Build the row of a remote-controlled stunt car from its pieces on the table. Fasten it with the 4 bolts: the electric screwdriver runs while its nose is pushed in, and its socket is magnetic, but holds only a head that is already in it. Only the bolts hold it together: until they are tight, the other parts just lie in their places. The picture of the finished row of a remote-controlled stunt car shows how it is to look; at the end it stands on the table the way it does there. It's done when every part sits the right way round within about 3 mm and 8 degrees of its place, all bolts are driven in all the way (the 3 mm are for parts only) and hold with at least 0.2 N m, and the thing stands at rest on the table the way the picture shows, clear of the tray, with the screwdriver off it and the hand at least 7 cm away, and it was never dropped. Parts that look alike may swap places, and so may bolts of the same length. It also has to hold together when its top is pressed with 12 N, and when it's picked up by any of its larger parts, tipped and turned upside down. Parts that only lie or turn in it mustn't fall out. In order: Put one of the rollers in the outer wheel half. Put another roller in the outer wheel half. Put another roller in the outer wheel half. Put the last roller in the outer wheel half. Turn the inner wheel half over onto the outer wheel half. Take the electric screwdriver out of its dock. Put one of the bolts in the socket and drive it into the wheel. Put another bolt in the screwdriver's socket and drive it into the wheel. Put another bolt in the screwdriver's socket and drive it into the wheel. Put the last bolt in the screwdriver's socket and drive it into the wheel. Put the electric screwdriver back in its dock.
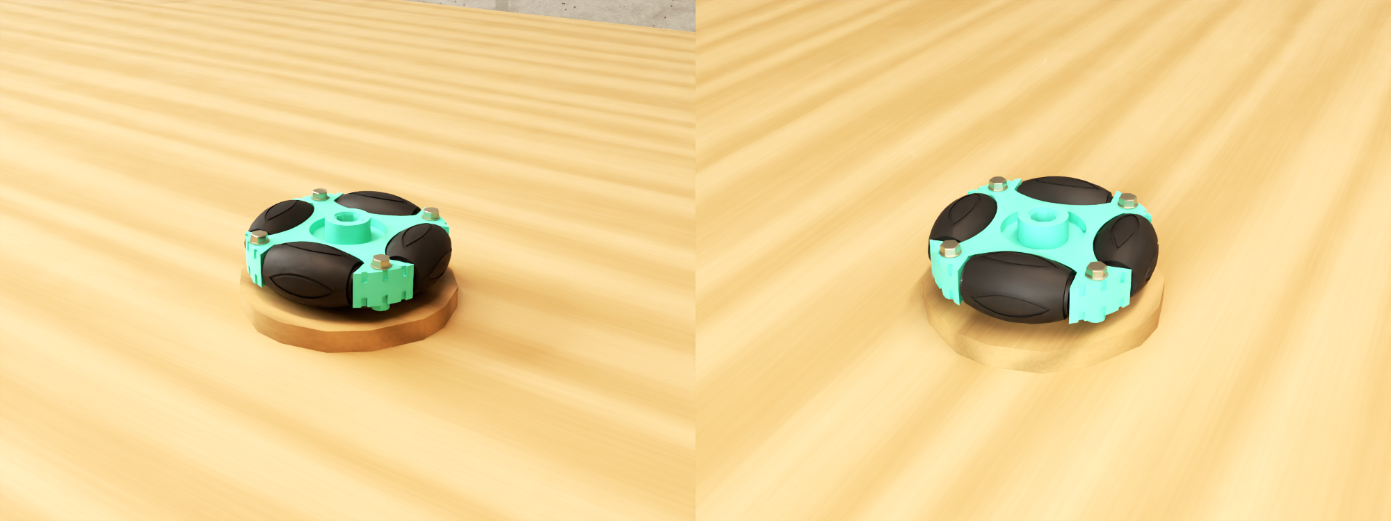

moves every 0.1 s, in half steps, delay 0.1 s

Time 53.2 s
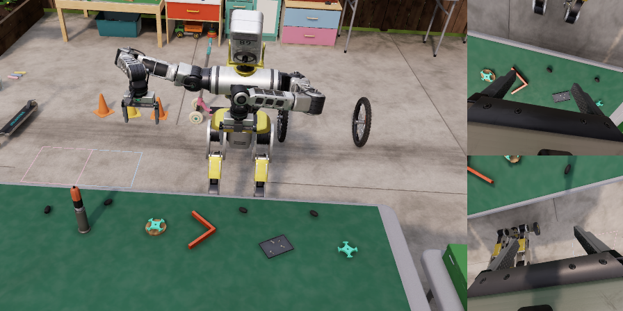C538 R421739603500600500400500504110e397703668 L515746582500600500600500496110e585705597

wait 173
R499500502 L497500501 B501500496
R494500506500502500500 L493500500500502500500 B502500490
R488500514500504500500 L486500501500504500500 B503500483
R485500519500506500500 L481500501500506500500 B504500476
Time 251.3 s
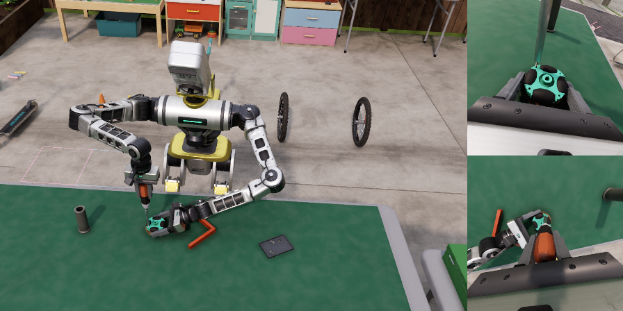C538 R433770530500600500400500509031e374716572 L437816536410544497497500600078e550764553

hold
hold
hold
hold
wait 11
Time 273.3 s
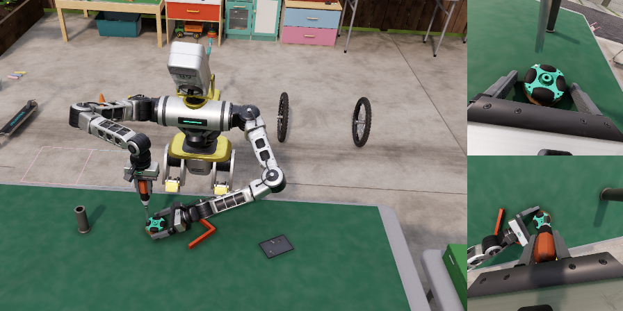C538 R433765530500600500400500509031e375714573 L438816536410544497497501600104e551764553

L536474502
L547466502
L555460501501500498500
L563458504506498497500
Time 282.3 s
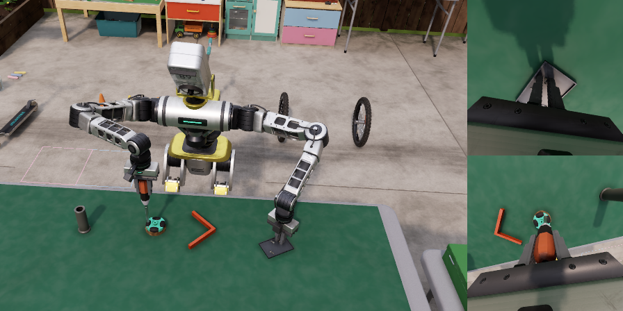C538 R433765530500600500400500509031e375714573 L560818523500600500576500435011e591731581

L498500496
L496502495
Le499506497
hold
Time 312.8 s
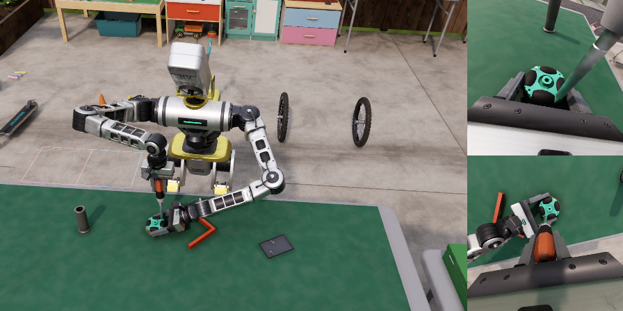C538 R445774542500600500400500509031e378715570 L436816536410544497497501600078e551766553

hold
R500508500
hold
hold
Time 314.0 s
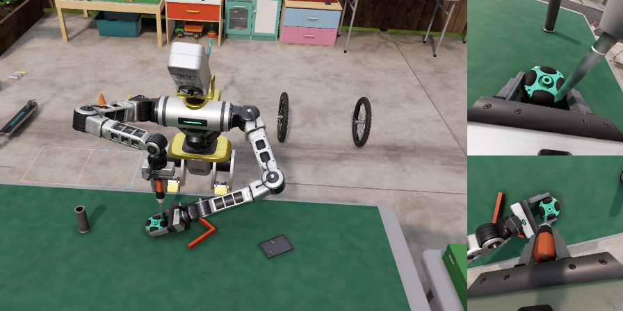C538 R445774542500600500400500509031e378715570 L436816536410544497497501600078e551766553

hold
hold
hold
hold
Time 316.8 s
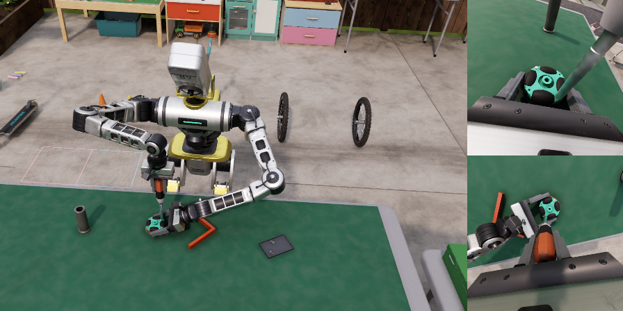C538 R445774542500600500400500509031e378716570 L436816536410544497497500600078e551767554

R501482503e503486506
R502480501
R500476500 L503506499
R500474500 L503506499501500498504
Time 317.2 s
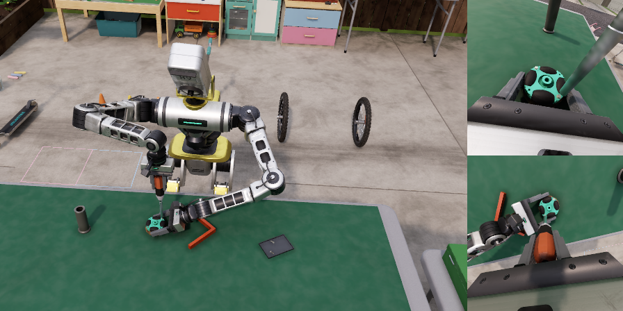C538 R445770542500600500400500509031e378713571 L436816536410543497497501600078e551767554

R501478498 L503502499
R501484498 L503502499500500500526
hold
R500496500
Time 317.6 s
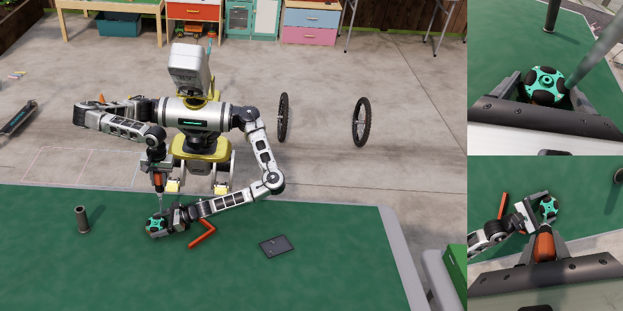C538 R445765542500600500400500509031e379712572 L436816536410543497497501600105e552768554

hold
hold
L500500500
hold
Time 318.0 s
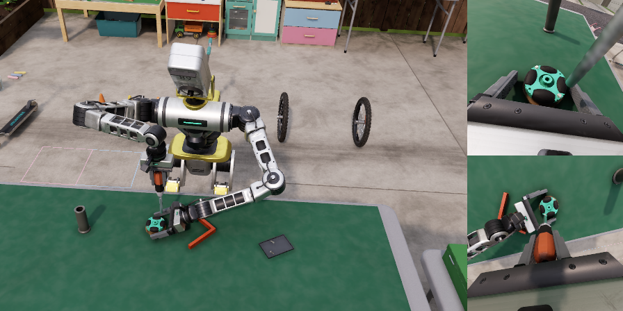C538 R445765542500600500400500509031e379712572 L437816536410543497497500600104e552768554

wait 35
L500498500
L505494499
L514488499
L525482501
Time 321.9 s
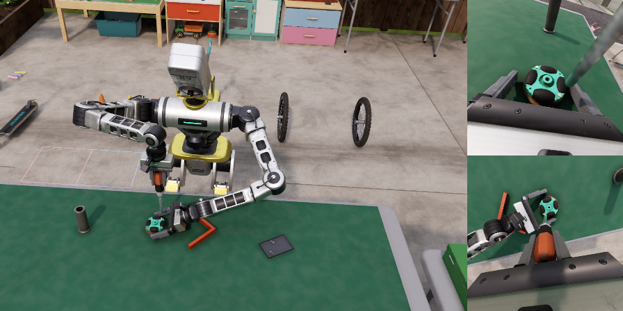C538 R445765542500600500400500509031e379712572 L437815536410543497497500600104e552767554

L535476504
L547468502
L559462502501500498500
L568458502506498497500e559462525
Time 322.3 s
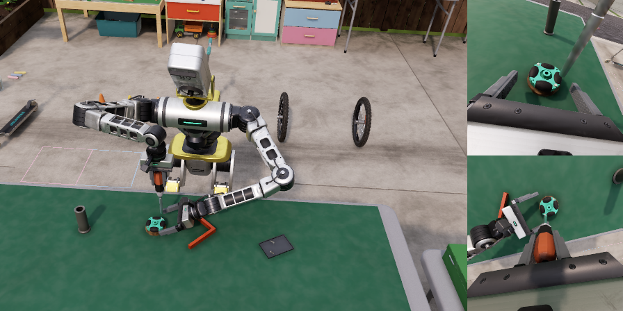C538 R445765542500600500400500509031e379712572 L448808536410544497497500600104e563762557

L573460501513494494491
L577466498523488488500
L583474497536480481490
L589482489549470475500
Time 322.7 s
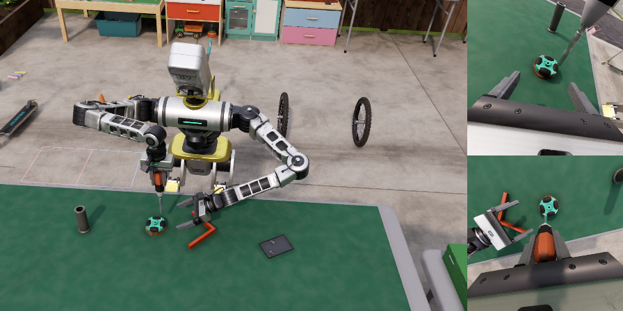C538 R445765542500600500400500509031e379711572 L463801536414551497489488599085e573754562

L594488485555462472489
L596494486555456469500
L599498485554452466489
L601502484551448467500
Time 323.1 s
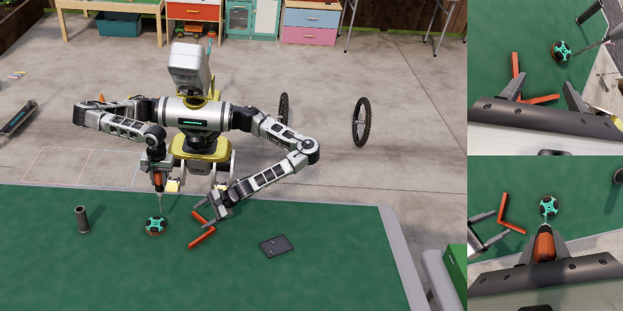C538 R445765542500600500400500509031e379711572 L484798533428569497455457579063e582740568

L602504483548444468489
L602508483545442466500
L604508484541440466489e510468519
L604508484536436465500
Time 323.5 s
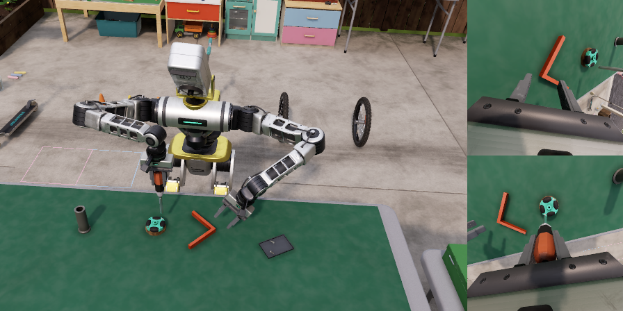C538 R445765542500600500400500509031e379711572 L507799529449586498419452535041e587733574

L604506484532434465489
L604506484527434465500e508494514
L604506484523432465490
L603508485517432466500e507502508
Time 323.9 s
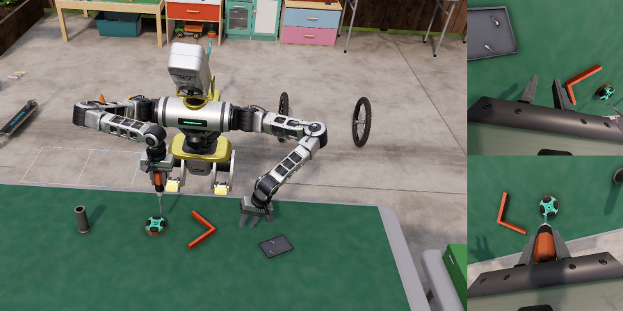C538 R445765542500600500400500509031e379711572 L529800526473596499406473481020e589729579

L597510489512434468492
L581516491507444472500
L561522494504458477500
L540528495502474485500
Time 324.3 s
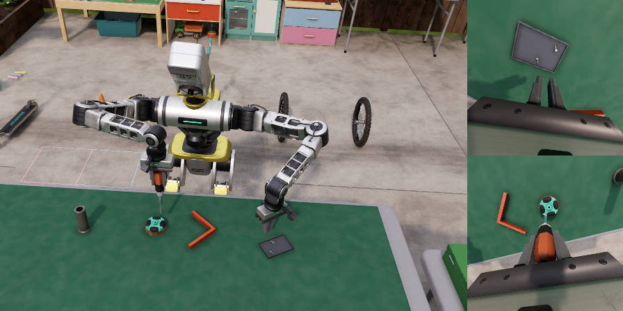C538 R445765542500600500400500509031e379711571 L548803523495600499421495439012e590729581

L521530496502488492500e499518495
L508522498
L503514499
L500506500
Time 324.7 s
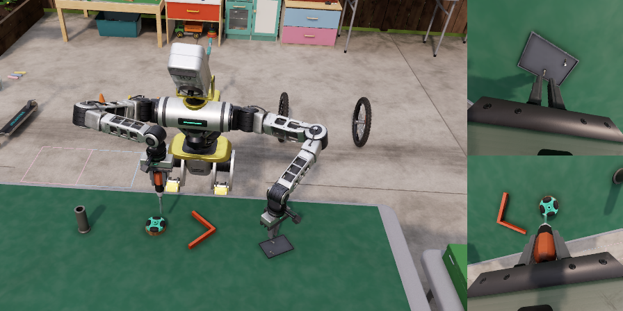C538 R445765542500600500400500509031e379711572 L552808523500600500426500432012e590732580

hold
hold
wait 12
L500502500500498500500
L504510498
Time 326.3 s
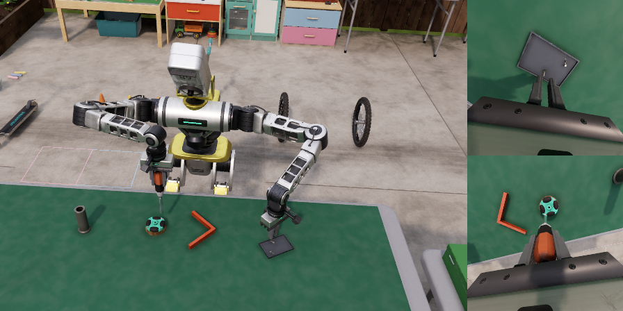C538 R445765542500600500400500509031e379711572 L552809523500600500426500432012e590732579

L506518494500496500500
L508526493500494500500
L507528495500494500500
L505524499
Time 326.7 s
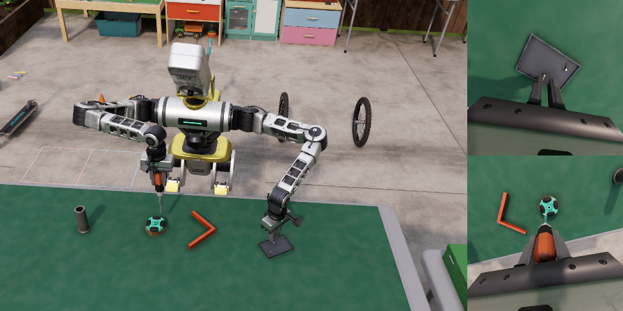C538 R445765542500600500400500509031e379711572 L553813522500600500429500430012e590733578

L500518500
L500512500
L502508501
hold
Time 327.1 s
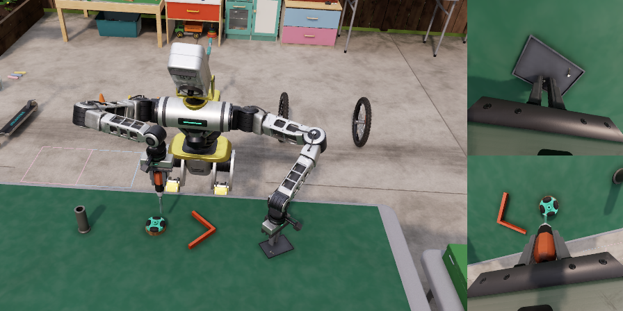C538 R445765542500600500400500509031e379711572 L554817521500600500429500429012e589735577

L499502502
hold
L500500500
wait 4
L500500500500500500497
L500500500500500500507
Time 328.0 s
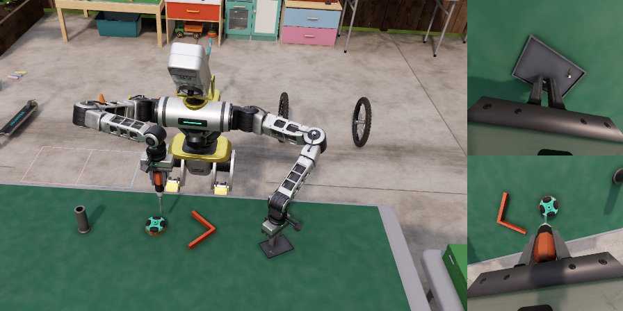C538 R445765542500600500400500509031e379711572 L554817521500600500429500429012e589735577

L500500500500500500507
hold
hold
L500500500500500500497
